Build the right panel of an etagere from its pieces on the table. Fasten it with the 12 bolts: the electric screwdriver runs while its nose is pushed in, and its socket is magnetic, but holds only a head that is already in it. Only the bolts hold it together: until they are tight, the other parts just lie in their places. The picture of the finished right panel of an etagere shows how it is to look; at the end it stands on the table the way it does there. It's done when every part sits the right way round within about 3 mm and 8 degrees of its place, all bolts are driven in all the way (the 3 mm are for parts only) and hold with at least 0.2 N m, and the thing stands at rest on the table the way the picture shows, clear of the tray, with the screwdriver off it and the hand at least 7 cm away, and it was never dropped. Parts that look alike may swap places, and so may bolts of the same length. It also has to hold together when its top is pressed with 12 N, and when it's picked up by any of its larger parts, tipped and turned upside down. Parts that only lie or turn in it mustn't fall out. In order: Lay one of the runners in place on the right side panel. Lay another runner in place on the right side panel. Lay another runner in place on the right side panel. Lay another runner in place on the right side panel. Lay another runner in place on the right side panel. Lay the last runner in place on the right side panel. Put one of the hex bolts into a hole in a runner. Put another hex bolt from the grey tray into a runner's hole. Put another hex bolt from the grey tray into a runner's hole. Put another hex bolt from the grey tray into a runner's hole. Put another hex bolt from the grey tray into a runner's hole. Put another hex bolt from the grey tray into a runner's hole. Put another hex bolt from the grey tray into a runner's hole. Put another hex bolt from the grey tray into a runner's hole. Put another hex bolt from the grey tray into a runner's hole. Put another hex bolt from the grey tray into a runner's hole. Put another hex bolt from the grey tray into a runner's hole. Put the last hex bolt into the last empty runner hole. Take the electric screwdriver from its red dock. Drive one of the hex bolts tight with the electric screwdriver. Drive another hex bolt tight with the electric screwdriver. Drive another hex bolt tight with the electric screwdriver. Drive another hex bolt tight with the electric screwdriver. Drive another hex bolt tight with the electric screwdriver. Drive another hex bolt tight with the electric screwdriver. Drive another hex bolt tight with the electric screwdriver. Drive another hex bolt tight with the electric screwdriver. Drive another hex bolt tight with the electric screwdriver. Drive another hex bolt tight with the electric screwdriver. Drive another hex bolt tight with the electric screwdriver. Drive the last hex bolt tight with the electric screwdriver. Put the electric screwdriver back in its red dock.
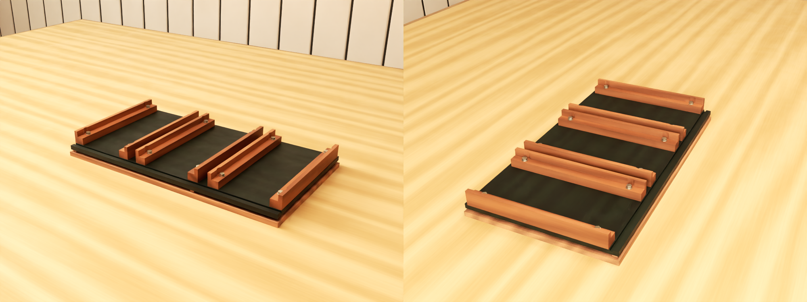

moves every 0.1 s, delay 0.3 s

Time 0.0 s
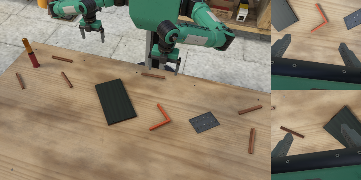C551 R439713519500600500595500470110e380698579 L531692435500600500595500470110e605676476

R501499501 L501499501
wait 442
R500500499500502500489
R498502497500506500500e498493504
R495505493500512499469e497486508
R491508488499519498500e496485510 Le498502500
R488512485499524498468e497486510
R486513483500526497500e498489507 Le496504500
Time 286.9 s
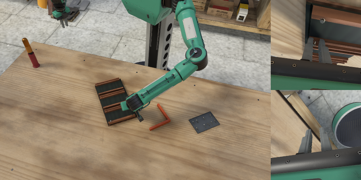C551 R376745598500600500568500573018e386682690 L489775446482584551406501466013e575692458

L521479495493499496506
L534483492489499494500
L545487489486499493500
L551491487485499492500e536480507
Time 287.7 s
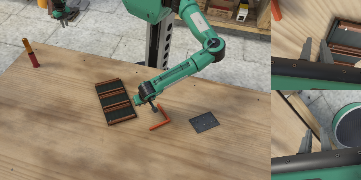C551 R376745598500600500568500573018e386681690 L511764440493596528407504464019e593680460

L553500487483499491500
L554500487483499491500
L554500487482498492500
L551500487482498492500
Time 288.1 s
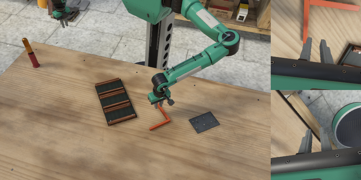C551 R376745598500600500568500573018e386681690 L534763435505600503408506460019e610676466

L551500488482499492500
L551501489483499492500
L552503489483498492500
L551506489483499492500
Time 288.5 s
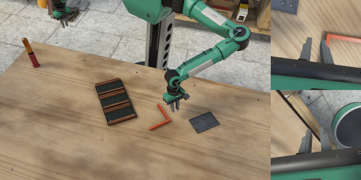C551 R376745598500600500568500573018e386681690 L557763429517596476410505456019e625675475

L552507488482499492500
L553508488482499493500
L548508489483499494500
L543509489485499494500
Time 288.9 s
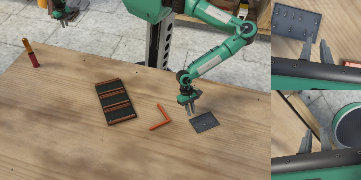C551 R376745598500600500568500573018e386681690 L579765423528584453411504454019e636675485

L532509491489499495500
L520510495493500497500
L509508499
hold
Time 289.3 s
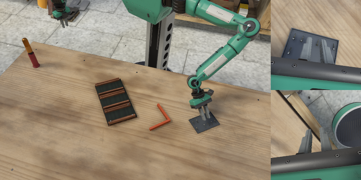C551 R376745598500600500568500573018e386681690 L597769419535570437412501452019e642675491

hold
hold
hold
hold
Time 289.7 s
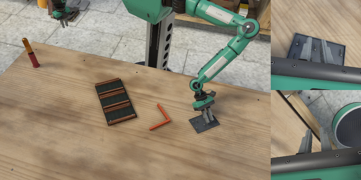C551 R376745598500600500568500573018e386681690 L602772417537565433412500452019e641675490

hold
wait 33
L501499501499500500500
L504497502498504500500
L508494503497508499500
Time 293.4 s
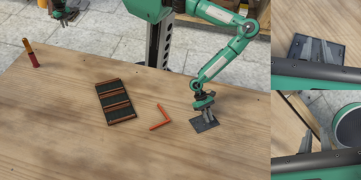C551 R376745598500600500568500573018e386681690 L602772417537565433412500452019e641675490

L512494505496511498500
L512496507495513498500
L509501505496510498500
L505505503497506499500
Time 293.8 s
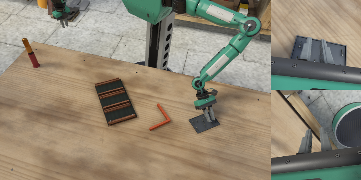C551 R376745598500600500568500573018e386681690 L605771418532562428409500459019e644674493

L502504501
L500501501500501500500
hold
L501499501
